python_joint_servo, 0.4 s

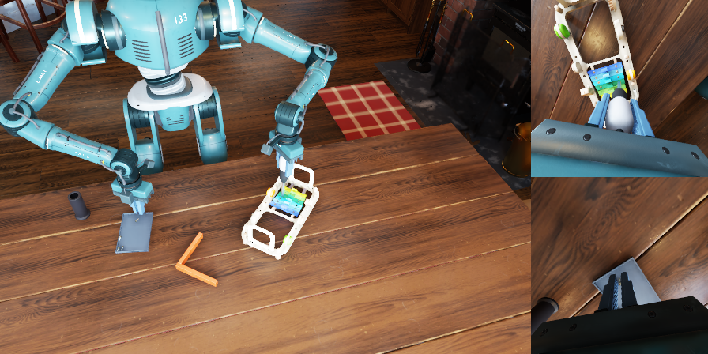R joints 64 40 -97 102 65 -72 -82, 399 -164 39, 0 0 -100, 53 85 0, 8. L joints 58 57 -65 102 73 -91 -31, 449 294 161, 0 0 -100, -95 -31 0, 34. Torso joints 445. Base. Camera 1309 -23 1074, -66 20 -72, 26 96 2
right.servo_j([1.117, 0.706, -1.691, 1.780, 1.130, -1.256, -1.423])
right.gripper.move(0.008)
left.servo_j([1.010, 0.986, -1.131, 1.780, 1.268, -1.593, -0.533])
left.gripper.move(0.034)
torso.move(0.445)
base.move(0.000, 0.000, 0.000)

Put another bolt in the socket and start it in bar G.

right.servo_j([1.098, 0.707, -1.677, 1.779, 1.116, -1.257, -1.320])
right.gripper.move(0.009)
left.servo_j([1.001, 0.985, -1.135, 1.774, 1.263, -1.581, -0.536])
left.gripper.move(0.000)
